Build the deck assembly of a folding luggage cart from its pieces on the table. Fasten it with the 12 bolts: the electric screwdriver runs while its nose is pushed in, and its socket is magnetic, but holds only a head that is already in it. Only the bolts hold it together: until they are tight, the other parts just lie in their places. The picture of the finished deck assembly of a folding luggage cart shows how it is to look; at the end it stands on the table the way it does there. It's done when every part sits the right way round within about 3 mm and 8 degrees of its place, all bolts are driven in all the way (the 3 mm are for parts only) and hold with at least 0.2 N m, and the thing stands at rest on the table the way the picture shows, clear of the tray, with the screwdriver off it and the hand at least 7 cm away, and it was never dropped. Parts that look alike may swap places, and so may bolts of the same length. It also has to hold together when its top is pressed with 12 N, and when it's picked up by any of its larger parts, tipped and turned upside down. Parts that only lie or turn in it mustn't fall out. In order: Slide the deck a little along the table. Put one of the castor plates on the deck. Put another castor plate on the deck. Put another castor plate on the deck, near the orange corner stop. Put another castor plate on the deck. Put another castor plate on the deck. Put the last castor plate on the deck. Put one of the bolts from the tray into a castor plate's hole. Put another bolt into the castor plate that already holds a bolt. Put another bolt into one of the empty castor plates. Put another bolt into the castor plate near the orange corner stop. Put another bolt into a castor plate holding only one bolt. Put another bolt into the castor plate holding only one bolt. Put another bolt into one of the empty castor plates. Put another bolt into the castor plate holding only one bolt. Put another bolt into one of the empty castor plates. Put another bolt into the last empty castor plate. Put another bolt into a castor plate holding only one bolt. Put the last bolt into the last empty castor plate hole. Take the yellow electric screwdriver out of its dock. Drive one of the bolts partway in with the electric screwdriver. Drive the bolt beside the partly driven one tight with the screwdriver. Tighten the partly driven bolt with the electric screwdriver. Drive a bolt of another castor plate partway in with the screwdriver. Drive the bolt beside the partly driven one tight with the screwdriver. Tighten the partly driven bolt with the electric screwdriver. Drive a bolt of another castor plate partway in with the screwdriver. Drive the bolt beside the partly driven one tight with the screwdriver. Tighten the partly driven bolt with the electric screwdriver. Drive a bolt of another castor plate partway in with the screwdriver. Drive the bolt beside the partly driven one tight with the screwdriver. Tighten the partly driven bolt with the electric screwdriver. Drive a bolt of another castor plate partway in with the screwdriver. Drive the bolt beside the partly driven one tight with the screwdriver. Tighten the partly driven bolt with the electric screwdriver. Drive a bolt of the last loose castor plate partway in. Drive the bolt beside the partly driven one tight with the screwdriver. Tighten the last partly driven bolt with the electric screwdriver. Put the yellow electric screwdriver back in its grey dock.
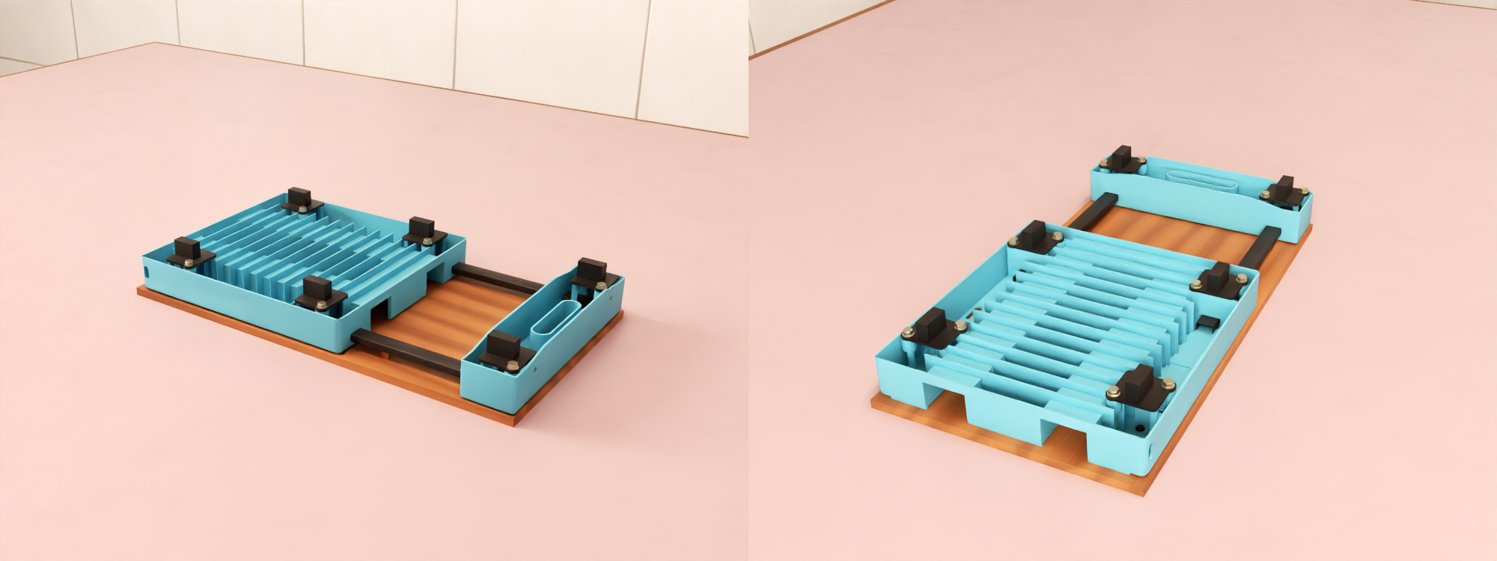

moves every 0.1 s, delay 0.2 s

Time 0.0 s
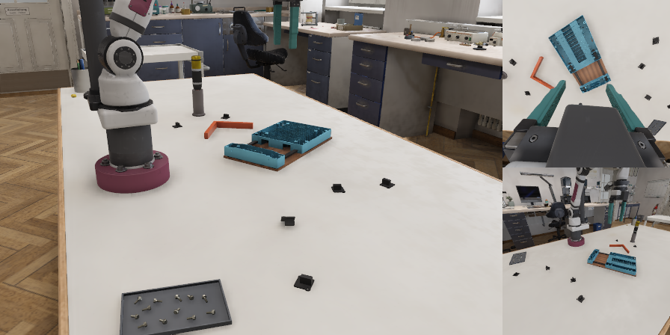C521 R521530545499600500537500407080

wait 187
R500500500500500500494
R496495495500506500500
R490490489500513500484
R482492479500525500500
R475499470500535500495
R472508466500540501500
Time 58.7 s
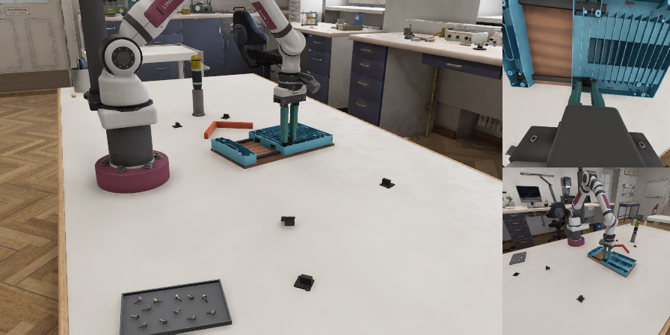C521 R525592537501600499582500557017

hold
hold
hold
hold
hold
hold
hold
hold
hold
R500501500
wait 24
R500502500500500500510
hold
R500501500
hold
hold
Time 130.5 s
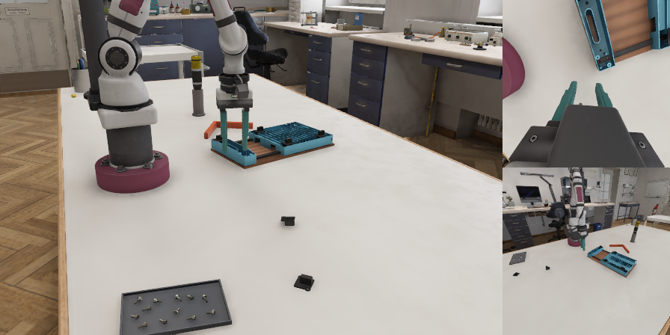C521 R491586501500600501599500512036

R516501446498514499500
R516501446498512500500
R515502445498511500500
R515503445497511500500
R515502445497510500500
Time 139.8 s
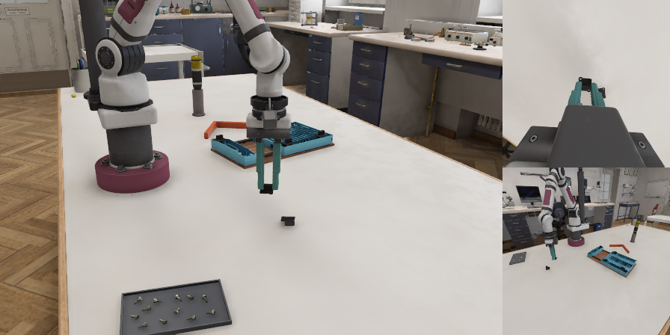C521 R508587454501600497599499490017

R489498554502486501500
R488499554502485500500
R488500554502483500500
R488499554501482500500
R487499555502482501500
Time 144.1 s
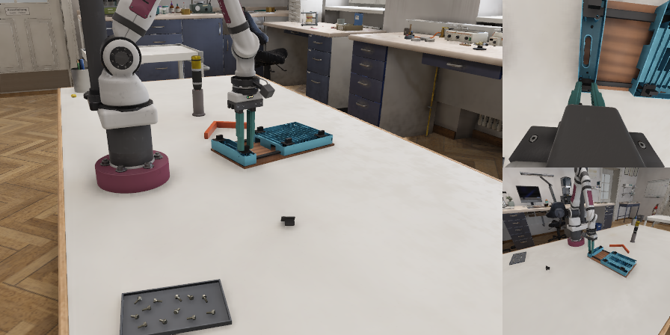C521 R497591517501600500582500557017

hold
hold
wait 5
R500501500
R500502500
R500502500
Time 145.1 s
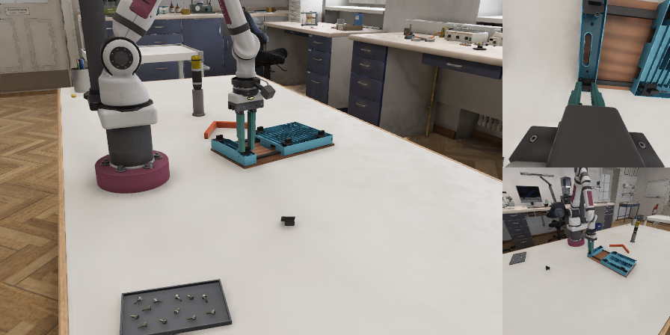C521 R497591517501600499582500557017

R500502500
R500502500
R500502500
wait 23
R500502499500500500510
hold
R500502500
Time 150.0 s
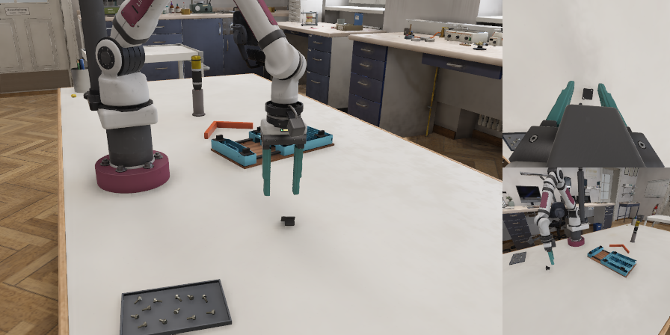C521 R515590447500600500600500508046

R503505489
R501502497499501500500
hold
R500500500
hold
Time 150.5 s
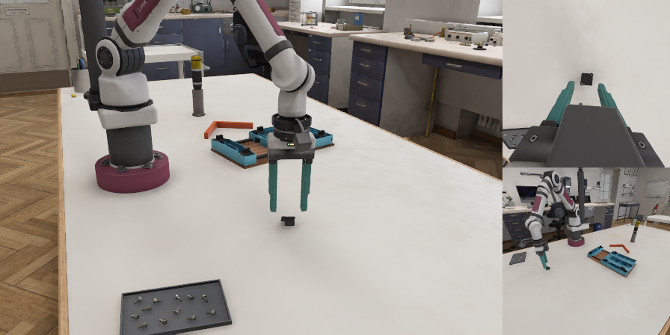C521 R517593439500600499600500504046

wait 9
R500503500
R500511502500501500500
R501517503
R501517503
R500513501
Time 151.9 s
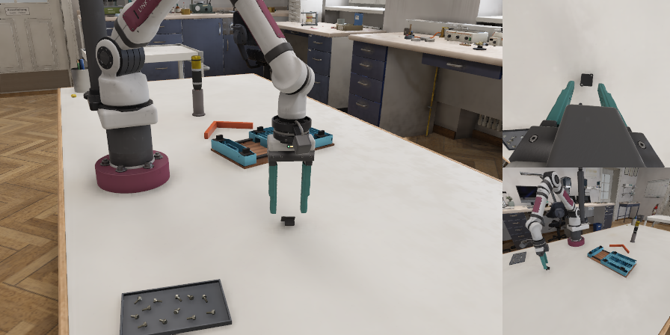C521 R517595439500600499600500504046

hold
hold
hold
R500500500500501500497
hold
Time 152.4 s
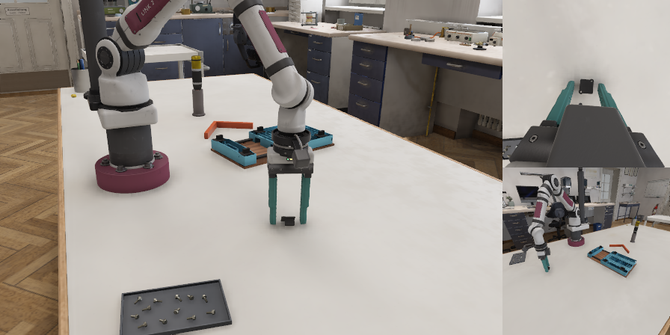C521 R517600439500600499600500503046

R500500500500500500500
R501500500500500500497
hold
R500500500500500500497
hold
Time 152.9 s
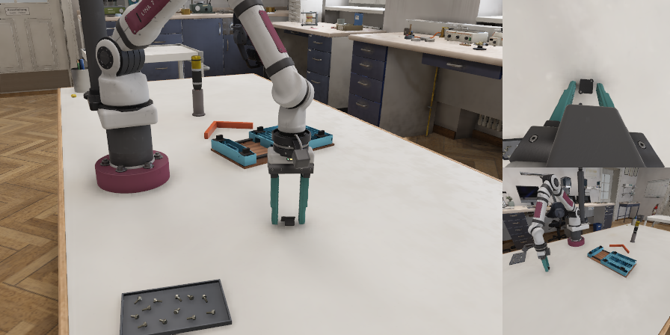C521 R518600439500600499600500502040

R500500500500500500497
hold
R500500500500500500497
hold
R500500500500500500497
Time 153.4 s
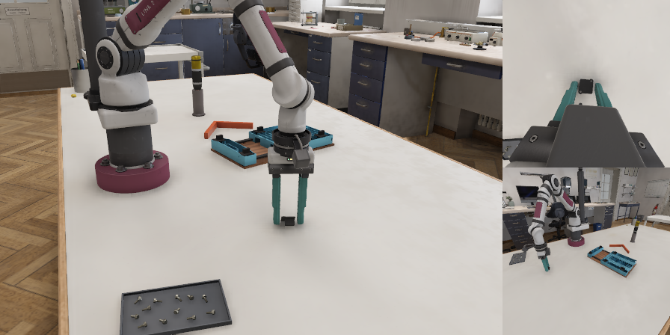C521 R518600439500600499600500502031

hold
R500500500500500500497
hold
R500500500500500500497
hold
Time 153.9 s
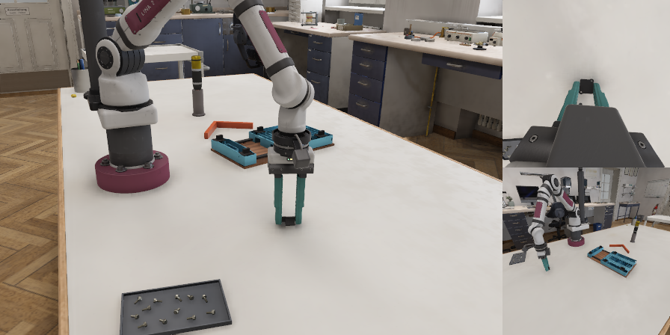C521 R518600439500600499600500502027

R500500500500500500497
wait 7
R500496500500503500500
R500489500500509500500
R500488499500518500500
R501494498500529500500
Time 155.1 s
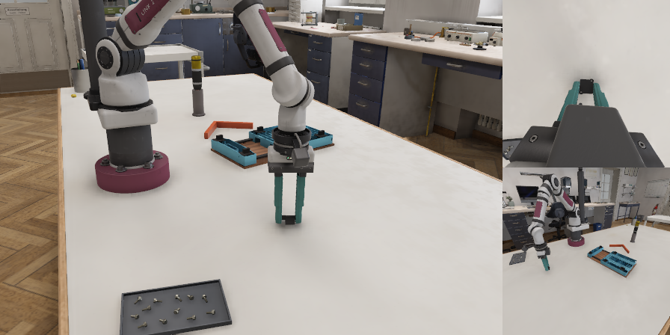C521 R517599439500600499600500499026

R501500497500534500500
R501504497500533500500
R500507498500524500500
R500509499
R500508500500503500500
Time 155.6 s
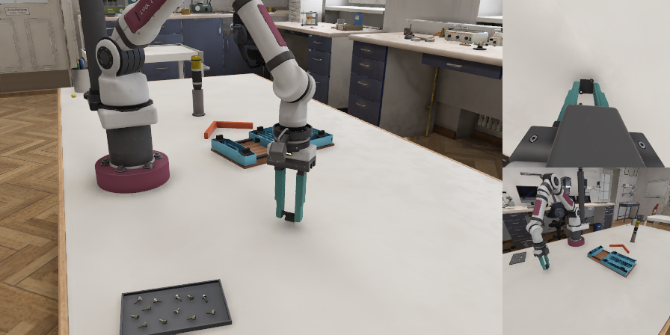C521 R518598438500600499587500450026

hold
R500501500
hold
hold
hold
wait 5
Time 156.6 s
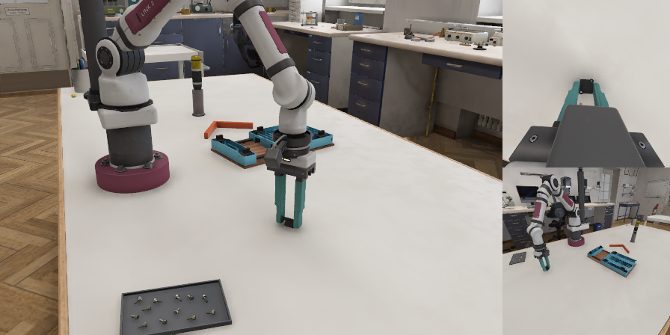C521 R518600438500600499584500445026

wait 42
R500500500500500500520
hold
hold
hold
hold
hold
hold
R500495499499503500500
R499486499497509501500
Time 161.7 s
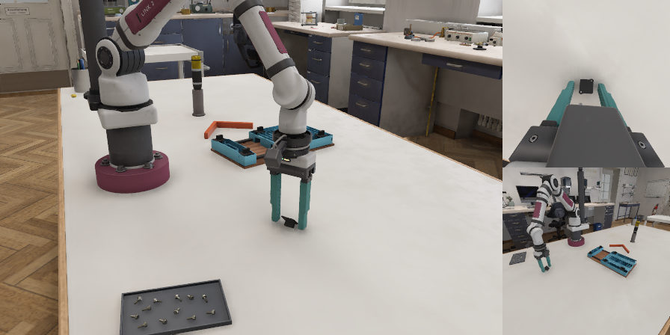C521 R518600438500600499584500445046

R498485498495518504500
R496491496494527507500
R495496495493534509500
R494497496493538511500
R494497497494540512500
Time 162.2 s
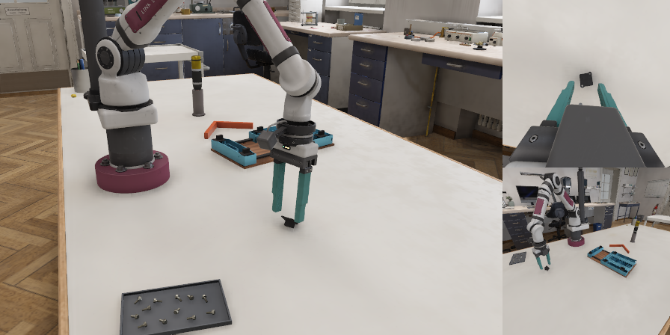C521 R516595437492599493563500423046

R494497497495541513500
R494498498497541513500
R494498500500541513500
R495498501502541513500
R496498502504541512500
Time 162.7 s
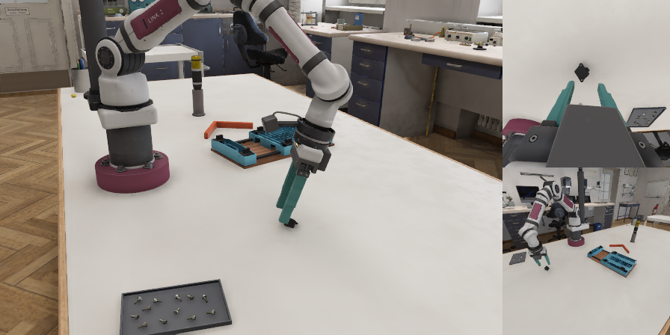C521 R513593436465594501495499400046

R497498502506541511500
R498499502507541510500
R499499503509541509500
R500499503510541507500
R501499502511541505500
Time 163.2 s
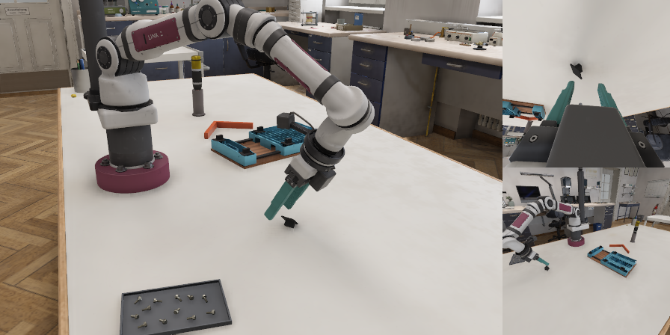C521 R512592437461584539429499430046

R503499501511542503500
R504499500511542502500
R505499499511541500500
R505499498511541498500
R505499496511541497500
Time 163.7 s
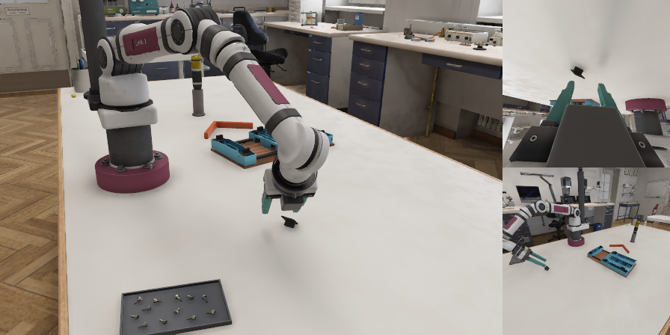C521 R513591438498570571400500498046

R505502496512534496500
R504505497513522494500
R502506499511511494500
R500503500505504496500
hold
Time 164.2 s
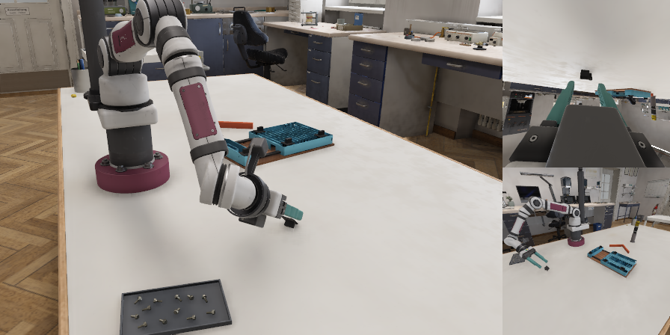C521 R516592436545552573415499552046

R500500500
R500500500500500500500
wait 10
R501502501
R503508504500499500500
R505513506500498500500
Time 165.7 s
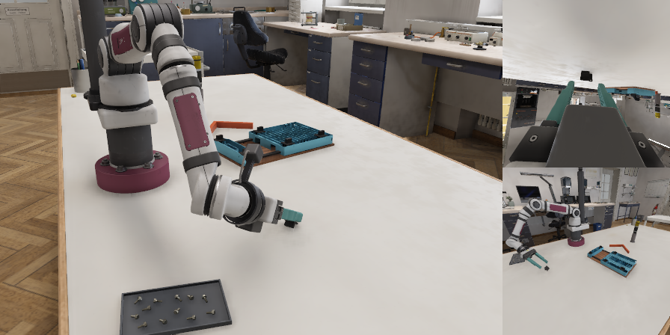C521 R516593436547549573416500554046

R505514506500498500500
R503511505
R502506503
hold
R500500500
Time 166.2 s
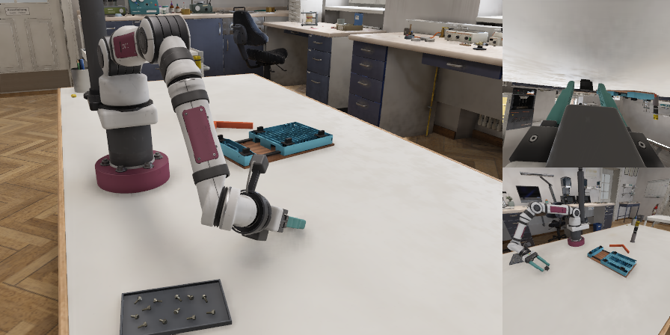C521 R518598439545549575414500552046

R500499500500500500497
R500500500
hold
R500500500500500500497
hold
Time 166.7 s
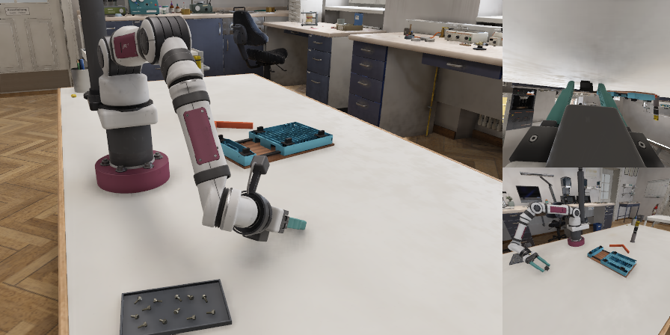C521 R518599439545549575415500552044

R500500500500500500497
hold
R500500500500500500497
hold
R500500500500500500497
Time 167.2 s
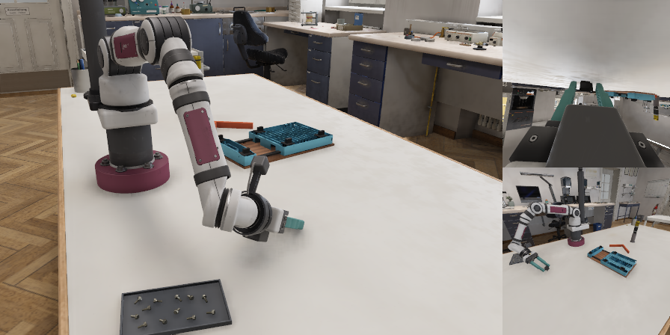C521 R518599439545549575415500552038

hold
R500500500500500500497
hold
R500500500500500500497
hold
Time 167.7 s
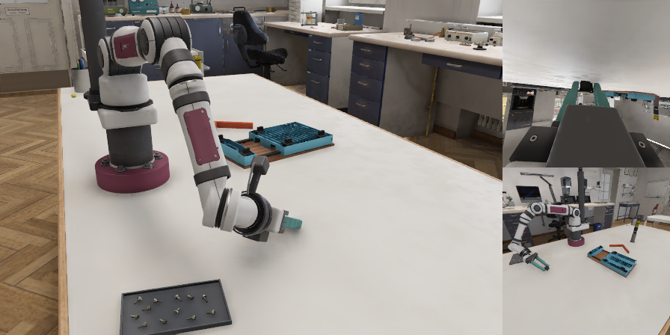C521 R518599439545549575415500552029

R500500500500500500497
hold
R500500500500500500497
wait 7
R499497500497500502500
R499491499489500506500
R500488499481500512500
R501492500473500517500
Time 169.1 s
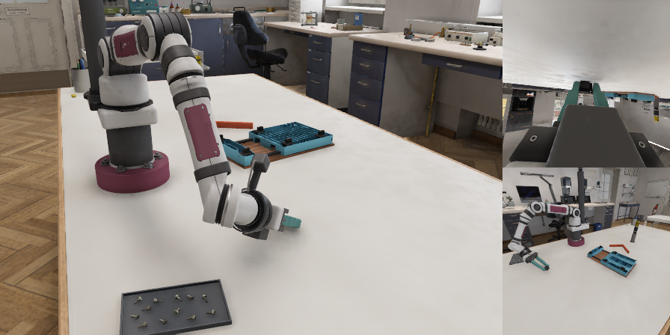C521 R517598439544552573415500552026

R500498501469500519500
R500499500469500519500
R500499499471500518500
R501499499474500516500
R501499499476500514500
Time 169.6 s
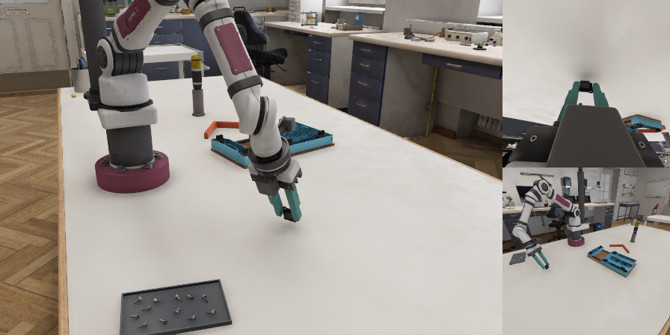C521 R518596439522591536415499553026

R501499499478500513500
R501499499479501513500
R500500500479501513500
R500501499478501514500
R500501499475501516500
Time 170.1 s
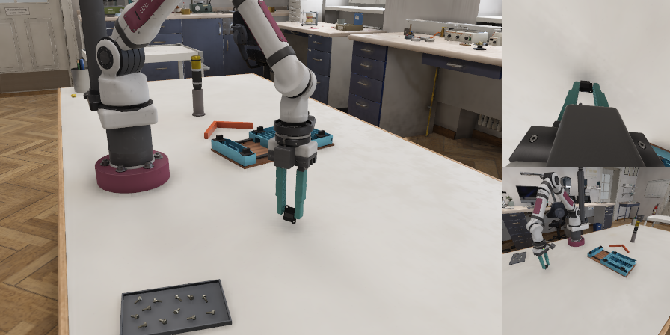C521 R518595439497600496415500553026

R500500499471501518500
R501500499467501520500
R501501500468501519500
R500504501472501517500
R499507500479500513500
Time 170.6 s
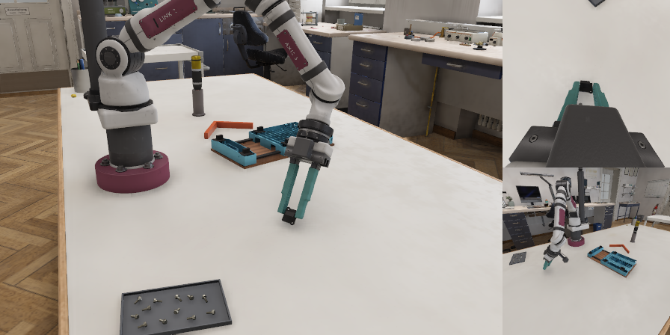C521 R518596439467581451416499554026

R499509500486500509500
R499509500492500505500
hold
hold
hold
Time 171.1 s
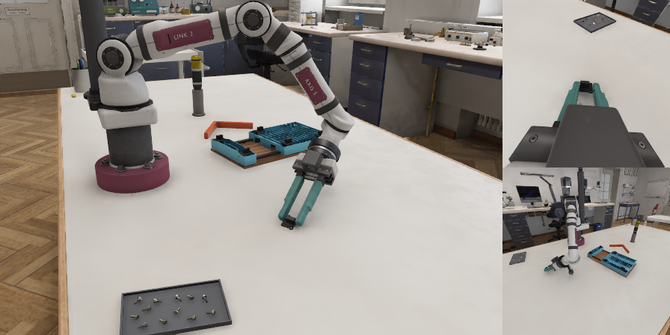C521 R518600439455557431416500555026

hold
hold
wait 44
R500501499500500500520
hold
hold
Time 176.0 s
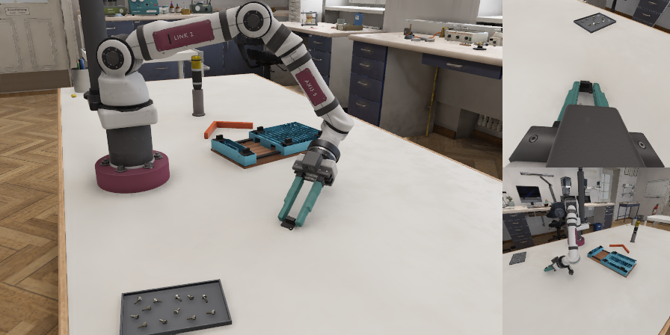C521 R518600439455557431416500555026

R500500500
hold
hold
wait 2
R500497500501500499500
R500486500505500497500
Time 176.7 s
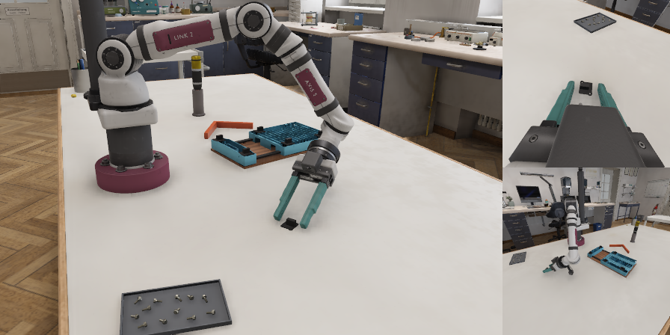C521 R518600439455557431416500555046

R501477500511500494497
R500477499521500487500
R498482498530500481496
R498490499535501479500
R499497500534501479500
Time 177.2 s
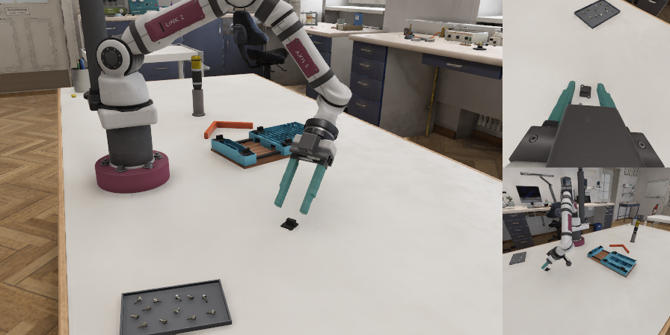C521 R518592438465576446416500554042

R501500499531501480500
R501503499526500483500
R501508499518500488500
R501511499511500493500
R501508500
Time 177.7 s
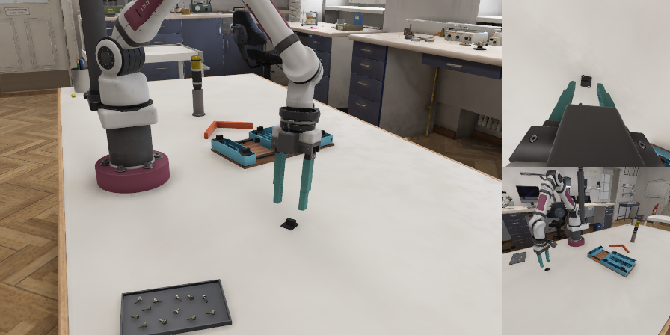C521 R518591438496600494416500554042

R500503500502500499500
hold
hold
hold
hold
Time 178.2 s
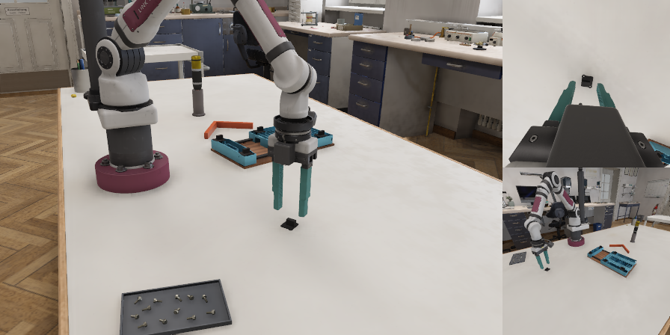C521 R518593438500600501416499555042

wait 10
R500502500500501500497
R501508502500502500500
R503514503500504500500
R502516502500503500497
R501513501
R500508500500500499497
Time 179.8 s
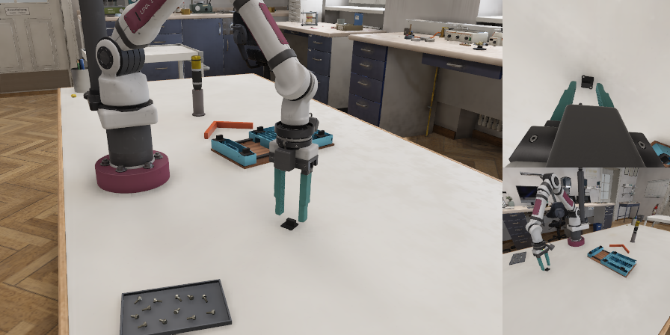C521 R519597439500600501418499558036

hold
R500500500500500500497
hold
hold
R500500500500501500497
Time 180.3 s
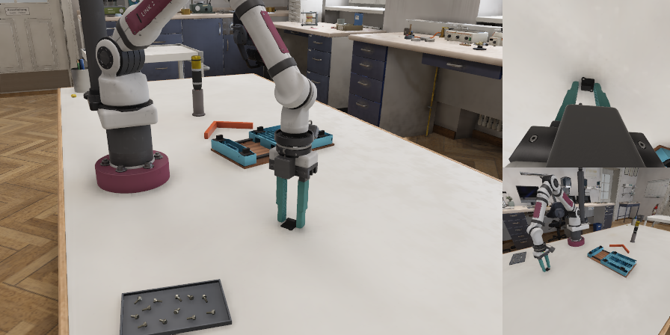C521 R519600439500600501418499558030

hold
R500500500500500500497
hold
R500500500500500500497
hold
